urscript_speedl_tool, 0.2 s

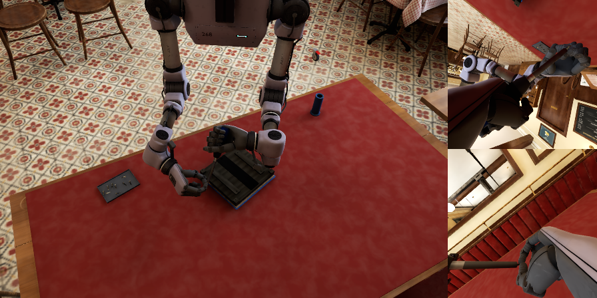R -54 1001 665, 96 28 -2, -2 0 -100, 0, tips 15 40 108, 21 50 109, 5 43 71, -11 40 63, -27 38 57. L -59 844 719, -83 -39 -41, 56 -47 -68, 0, tips 35 -63 104, 21 -37 68, 5 -37 68, -11 -32 65, -25 -30 62. Base. Camera 1205, 0 77 64, 100 0 0

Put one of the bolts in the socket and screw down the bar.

speedl(in_tool([0.001, 0.002, -0.006, 0.00, 0.00, 0.00]), a=5) # right
rq_move(255) # right
set_thumb([0.000, 0.000, 0.000]) # right
set_index([0.000, 0.000, 0.000]) # right
set_middle([0.000, 0.000, 0.000]) # right
set_ring([0.000, 0.000, 0.000]) # right
set_little([0.000, 0.000, 0.000]) # right
speedl(in_tool([0.000, 0.000, 0.000, 0.00, 0.00, 0.00]), a=5) # left
rq_move(255) # left
set_thumb([0.000, 0.000, 0.000]) # left
set_index([0.000, 0.000, 0.000]) # left
set_middle([0.000, 0.000, 0.000]) # left
set_ring([0.000, 0.000, 0.000]) # left
set_little([0.000, 0.000, 0.000]) # left
set_base([0.000, 0.000, 0.00])
